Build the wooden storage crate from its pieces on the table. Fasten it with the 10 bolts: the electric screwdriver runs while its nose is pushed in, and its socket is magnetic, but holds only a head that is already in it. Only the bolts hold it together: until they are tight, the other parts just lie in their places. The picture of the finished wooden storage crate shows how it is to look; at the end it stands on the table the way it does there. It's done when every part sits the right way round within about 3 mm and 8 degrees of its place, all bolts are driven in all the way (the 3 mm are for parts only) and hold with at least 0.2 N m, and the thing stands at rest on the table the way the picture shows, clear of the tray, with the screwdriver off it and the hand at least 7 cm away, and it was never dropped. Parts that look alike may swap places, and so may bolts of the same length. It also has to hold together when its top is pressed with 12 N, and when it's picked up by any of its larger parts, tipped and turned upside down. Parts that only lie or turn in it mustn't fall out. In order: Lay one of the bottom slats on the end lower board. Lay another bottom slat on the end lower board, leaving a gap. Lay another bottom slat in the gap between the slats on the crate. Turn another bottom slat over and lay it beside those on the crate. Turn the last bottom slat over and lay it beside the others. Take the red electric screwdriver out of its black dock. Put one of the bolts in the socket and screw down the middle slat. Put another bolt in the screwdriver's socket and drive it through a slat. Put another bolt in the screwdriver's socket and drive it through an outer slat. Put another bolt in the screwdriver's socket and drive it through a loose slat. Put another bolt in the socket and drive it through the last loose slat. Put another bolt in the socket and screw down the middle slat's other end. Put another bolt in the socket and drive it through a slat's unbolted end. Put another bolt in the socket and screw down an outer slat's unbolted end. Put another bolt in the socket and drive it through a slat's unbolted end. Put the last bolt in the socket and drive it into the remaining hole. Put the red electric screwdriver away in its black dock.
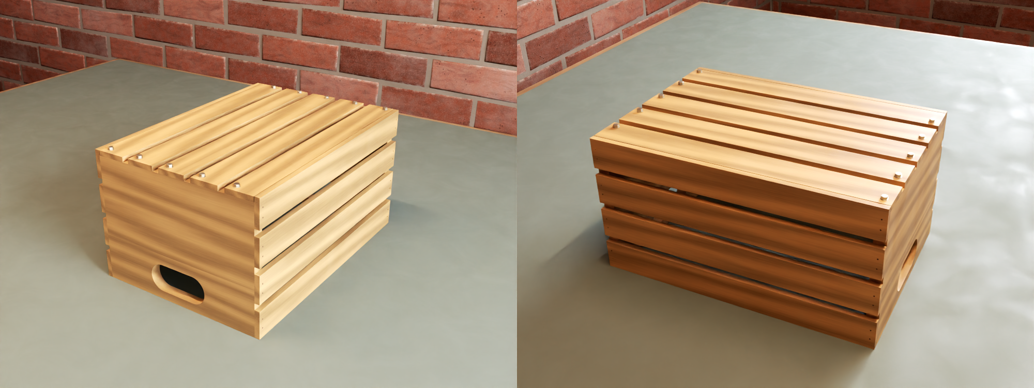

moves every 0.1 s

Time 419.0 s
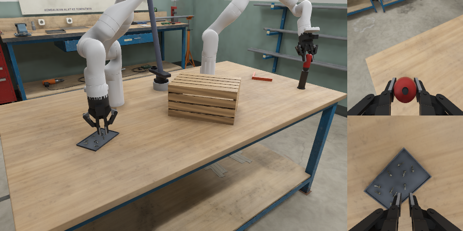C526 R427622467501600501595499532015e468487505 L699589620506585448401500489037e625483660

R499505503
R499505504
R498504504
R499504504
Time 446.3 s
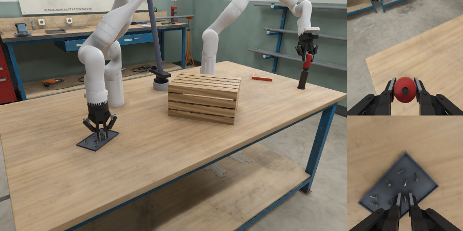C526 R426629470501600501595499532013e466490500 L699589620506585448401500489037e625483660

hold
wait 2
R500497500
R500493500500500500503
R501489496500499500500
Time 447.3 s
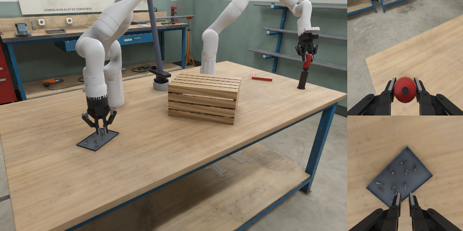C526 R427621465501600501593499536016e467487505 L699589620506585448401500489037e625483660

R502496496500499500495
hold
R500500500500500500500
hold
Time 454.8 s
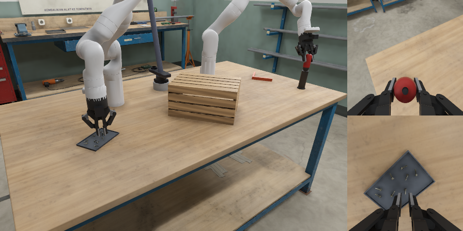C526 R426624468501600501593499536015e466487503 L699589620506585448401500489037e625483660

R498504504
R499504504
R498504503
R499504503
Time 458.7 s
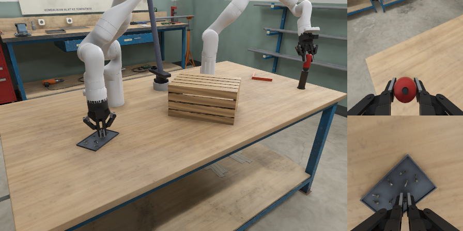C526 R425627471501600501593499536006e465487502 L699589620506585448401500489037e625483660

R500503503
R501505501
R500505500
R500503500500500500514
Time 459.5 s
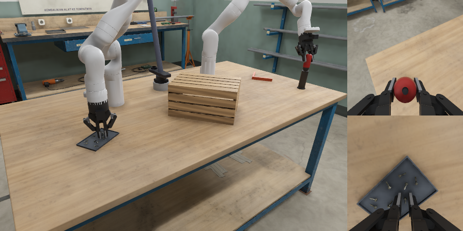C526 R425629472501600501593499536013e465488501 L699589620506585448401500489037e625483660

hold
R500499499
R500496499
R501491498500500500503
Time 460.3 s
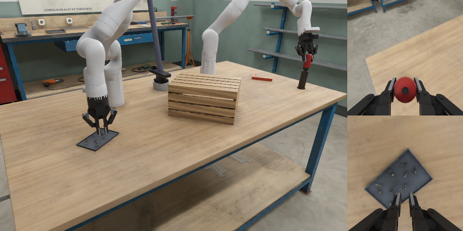C526 R427622467501600501592499539016e466486505 L699589620506585448401500489037e625483660

R503491493
hold
hold
hold
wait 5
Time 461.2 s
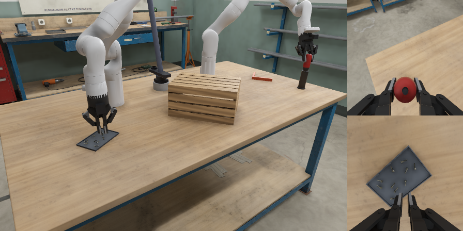C526 R428620466501600501592499540011e467486506 L699589620506585448401500489037e625483660

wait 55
R500501501500500500504
R499503502
R499505503
R499505504
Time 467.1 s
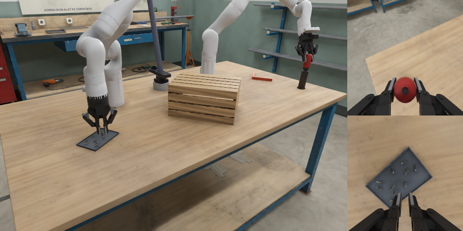C526 R427621467501600501592499540015e466486505 L699589620506585448401500489037e625483660

R499504504
R498504503
R499505503
R499505503
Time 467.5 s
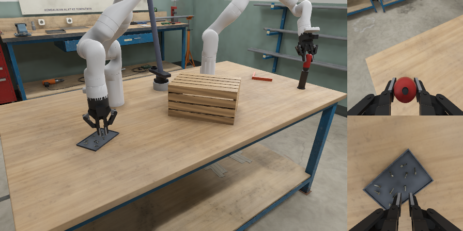C526 R427623468501600501592499540015e466486504 L699589620506585448401500489037e625483660

R498504503
R498504503
R499505504
R499505504
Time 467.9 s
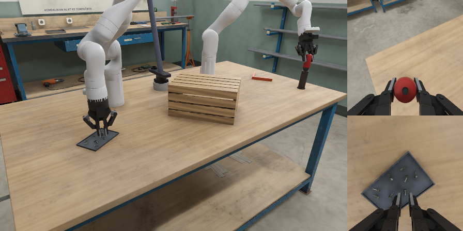C526 R426625470501600501592499540015e465487503 L699589620506585448401500489037e625483660

R498504503
R498504503
R500505502
R501506501
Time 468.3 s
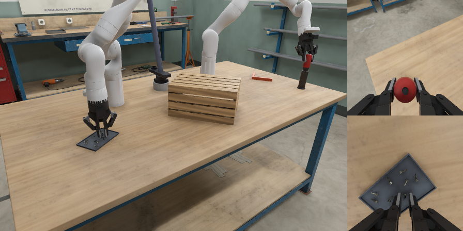C526 R426627470501600501592499540015e465487502 L699589620506585448401500489037e625483660

R500506500
R499505500
R500505499
R500504499
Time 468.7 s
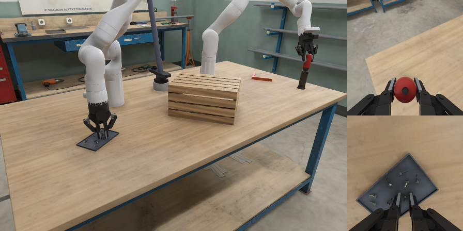C526 R426629471501600501592499540015e465488501 L699589620506585448401500489037e625483660

R500500500
hold
hold
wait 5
R501500499500500500485
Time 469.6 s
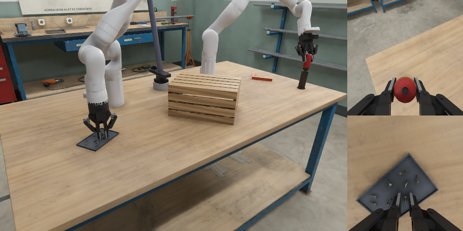C526 R426629471501600501592499540015e465488501 L699589620506585448401500489037e625483660

hold
hold
hold
hold
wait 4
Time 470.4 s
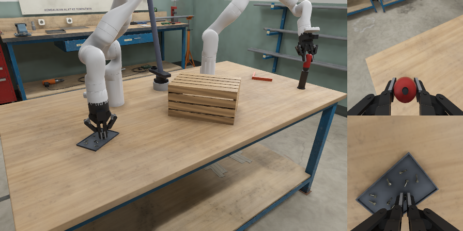C526 R426629470501600501592499540006e465488501 L699589620506585448401500489037e625483660

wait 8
R500498500
R500495500
R500494500
R500496500
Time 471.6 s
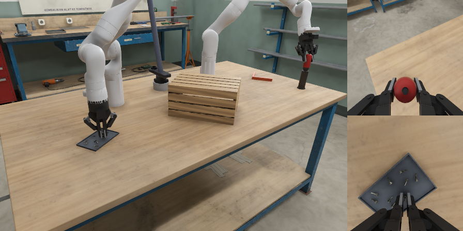C526 R426627470501600501592499540006e465487502 L699589620506585448401500489037e625483660

R500500500
R500504500
R500506500
R500505500
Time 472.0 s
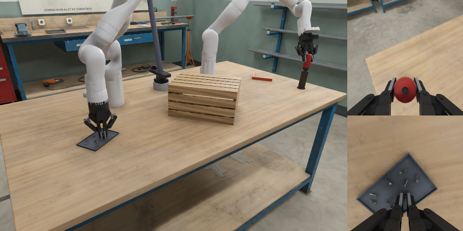C526 R426628470501600501592499540006e465488501 L699589620506585448401500489037e625483660

R499502500500500500514
R499501500500500500507
hold
hold
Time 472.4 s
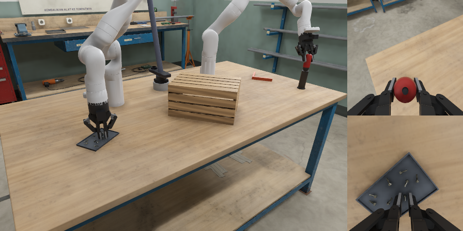C526 R426629470501600501592499540013e465488501 L699589620506585448401500489037e625483660

hold
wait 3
R500498500
R500494501
R502490498500499500503
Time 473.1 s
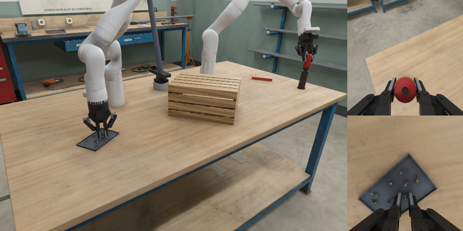C526 R426627470501600501592499540013e465488502 L699589620506585448401500489037e625483660

R504487493
R505486489500499500500
R505485488500499500497
R504488491500499500500
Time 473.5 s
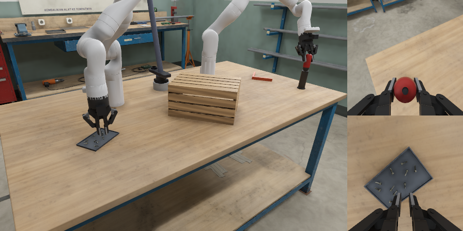C526 R428621466501600501591499542016e466486505 L699589620506585448401500489037e625483660

hold
hold
hold
hold
R500500500
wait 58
R500500500500500500504
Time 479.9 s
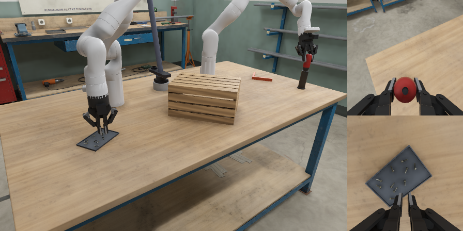C526 R428620466501600501591499542011e466486506 L699589620506585448401500489037e625483660

R499501501
R499503502
R499505503
R499505504
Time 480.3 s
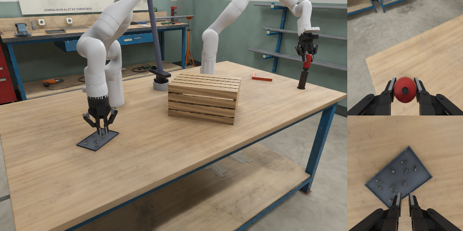C526 R428622466501600501591499542015e466486505 L699589620506585448401500489037e625483660

R498504503
R498504503
R498504503
R498504504
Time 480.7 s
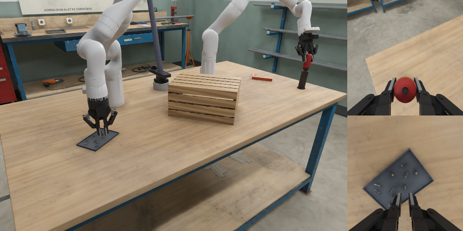C526 R427623468501600501591499542015e466486504 L699589620506585448401500489037e625483660

R498504503
R499505503
R499504503
R498504503
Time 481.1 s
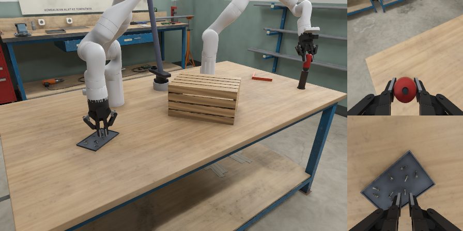C526 R426625469501600501591499542015e465487503 L699589620506585448401500489037e625483660

R498504503
R498505503
R499505502
R500505501
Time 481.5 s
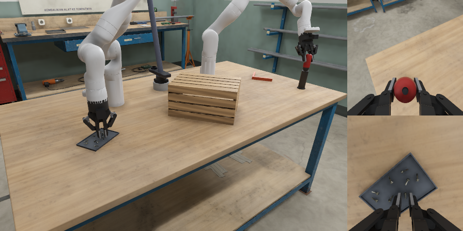C526 R426627470501600501591499542015e464487502 L699589620506585448401500489037e625483660

R500505501
R499505501
R499504500
R500500500
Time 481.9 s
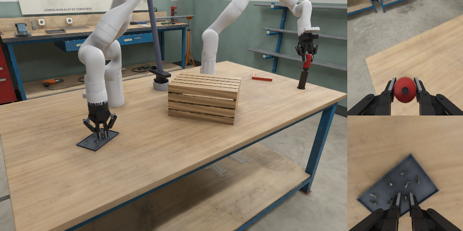C526 R425629470501600501591499542015e464488501 L699589620506585448401500489037e625483660

hold
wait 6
R501500500500500500485
hold
hold
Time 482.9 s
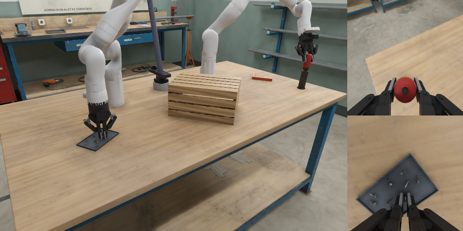C526 R426629470501600501591499542006e464488501 L699589620506585448401500489037e625483660

hold
hold
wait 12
R500497500
R500493500
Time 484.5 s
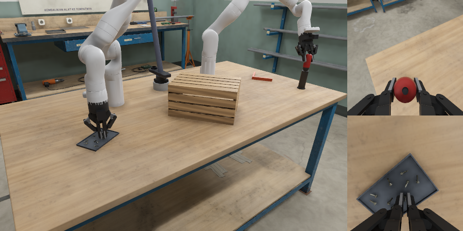C526 R425628471501600501591499542006e464488501 L699589620506585448401500489037e625483660

R500493500
hold
R500502499
R500504499
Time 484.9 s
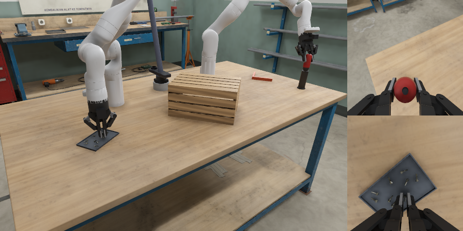C526 R426627470501600501591499542006e464487502 L699589620506585448401500489037e625483660

R500505500
R500503501500500500515
R500502501500500500507
hold
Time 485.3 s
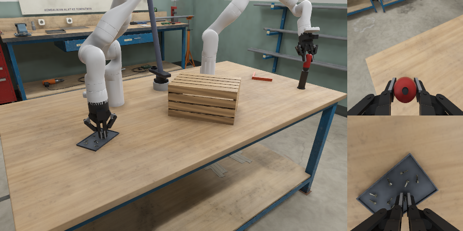C526 R426628471501600501591499542014e464488501 L699589620506585448401500489037e625483660

hold
hold
hold
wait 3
R500496499
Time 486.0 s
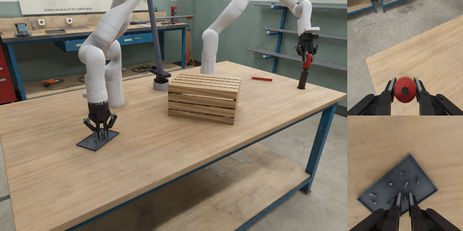C526 R426628471501600501591499542013e464488501 L699589620506585448401500489037e625483660

R499492499500500500503
R501488495500499500500
R503487492500497500500
R506485489500497500495
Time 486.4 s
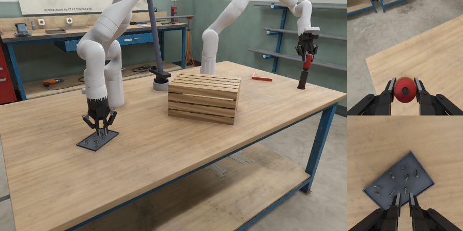C526 R426623468501600501590499544016e464486504 L699589620506585448401500489037e625483660

R506485489500497500500
R505490493
R502497497500500500505
R500501499500500500500
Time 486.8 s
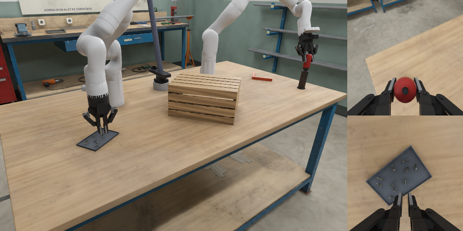C526 R428620466501600501589499546011e466485506 L699589620506585448401500489037e625483660

hold
hold
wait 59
R500500501500500500504
R499501502
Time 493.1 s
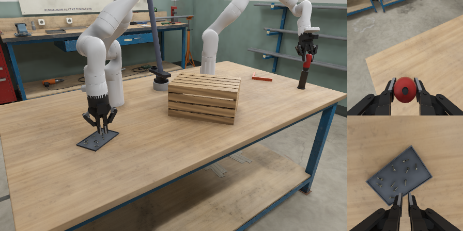C526 R428620466501600501589499546011e466485506 L699589620506585448401500489037e625483660

R499503503500501500500
R498505503500502500500
R498505504
R498504504500501500500
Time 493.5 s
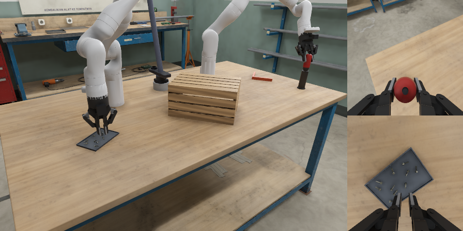C526 R427622467501600501590499545015e465485505 L699589620506585448401500489037e625483660

R499504503500501500500
R499505503500502500500
R498505504
R498504504500501500500
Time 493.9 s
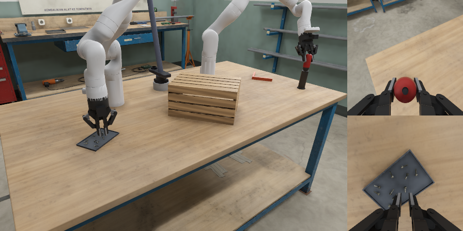C526 R426624469501600501591499543015e465486504 L699589620506585448401500489037e625483660

R498504503500501500500
R499504503500501500500
R498504503500501500500
R499504503500501500500
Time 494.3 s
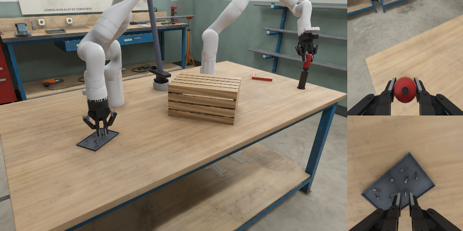C526 R426626470501600501591499541015e464486503 L699589620506585448401500489037e625483660

R499504503500501500500
R499505502
R499505501
R500505500
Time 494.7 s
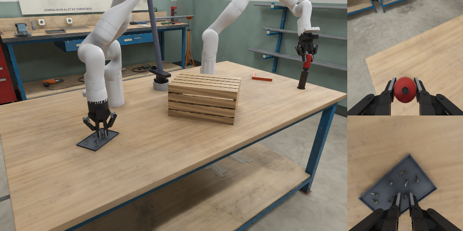C526 R426628471501600501591499541015e464487502 L699589620506585448401500489037e625483660

R501504500
R500505500
R500504500
hold
R500500500
hold
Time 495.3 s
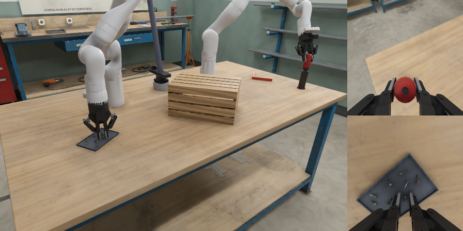C526 R426629470501600501591499540015e464488501 L699589620506585448401500489037e625483660

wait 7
R500500500500500500492
R500500500500500500485
hold
hold
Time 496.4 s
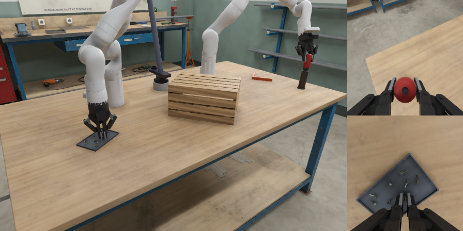C526 R426629470501600501591499540006e464488501 L699589620506585448401500489037e625483660

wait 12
R500499500
R500495500
R501493500
R500495499
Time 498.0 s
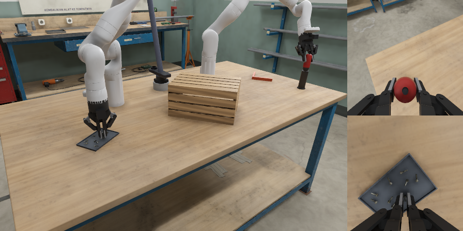C526 R426627471501600501591499541006e464487502 L699589620506585448401500489037e625483660

R499500499
R499503500
R500505501
R500505500
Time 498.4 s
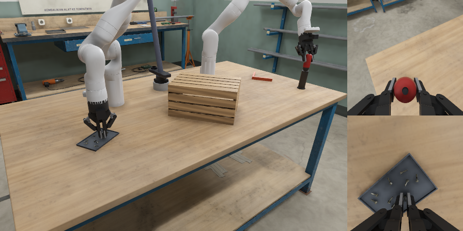C526 R426628470501600501591499541006e464488502 L699589620506585448401500489037e625483660

R500504500500500500515
R500502500500500500507
hold
hold
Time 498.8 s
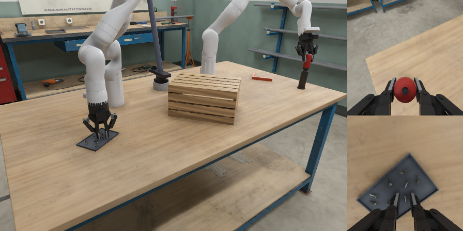C526 R426629470501600501591499540021e464488501 L699589620506585448401500489037e625483660

hold
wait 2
R500500500
R500499500
R500496500
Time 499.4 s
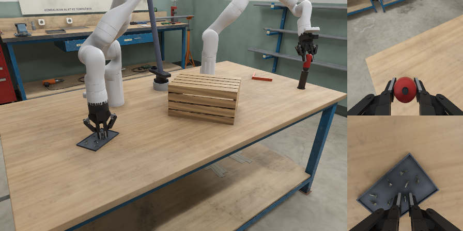C526 R425629470501600501591499540013e464488501 L699589620506585448401500489037e625483660

R500492499500500499503
R502488494
R504486490
R506484489500500501495
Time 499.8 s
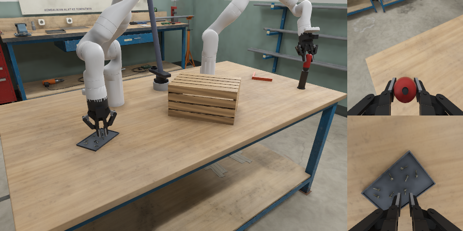C526 R426624468502600501591498540016e464486504 L699589620506585448401500489037e625483660

R505486491
R503492495500500500500
hold
hold
